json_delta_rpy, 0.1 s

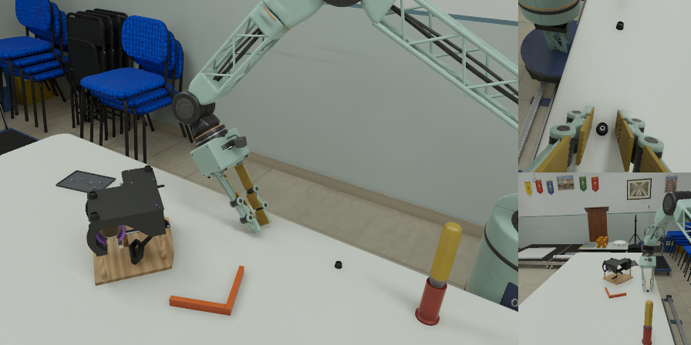R 318 -648 790, 1 60 -80, 100 0 0, 34. Base. Camera 1094 -139 1461, -73 -48 -49, -55 83 2

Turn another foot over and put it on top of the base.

{"arm": {"position": {"x": -0.3, "y": 0.5, "z": -0.5}, "rotation": {"roll": -5.7, "pitch": 0.0, "yaw": 0.0}}}
